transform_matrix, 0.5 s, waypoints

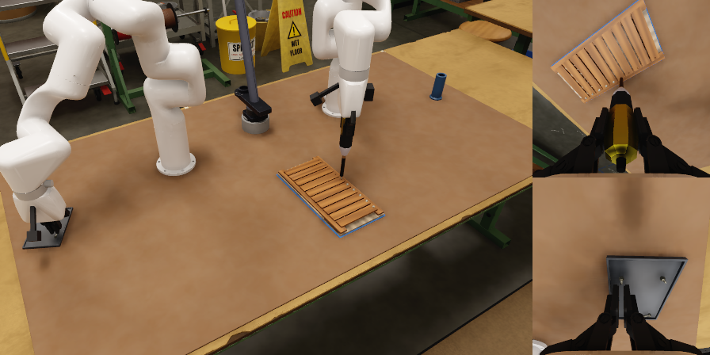R 188 -727 41, -16 7 -99, -41 -91 0, 6. L 416 61 218, 0 1 -100, -87 50 1, 33. Camera 1214 -667 900, -67 39 -64, 51 86 -1
right matrix: 0.900 -0.407 -0.158 0.188 -0.401 -0.913 0.067 -0.727 -0.172 0.003 -0.985 0.041; gripper: 0.006
left matrix: -0.501 -0.865 -0.003 0.416 -0.865 0.501 0.010 0.061 -0.007 0.008 -1.000 0.218; gripper: 0.033

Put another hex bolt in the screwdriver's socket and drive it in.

right matrix: 0.891 -0.407 -0.203 0.188 -0.398 -0.913 0.084 -0.727 -0.220 0.006 -0.976 0.032; gripper: 0.008
left matrix: -0.501 -0.866 -0.003 0.416 -0.866 0.501 0.010 0.061 -0.007 0.008 -1.000 0.216; gripper: 0.000
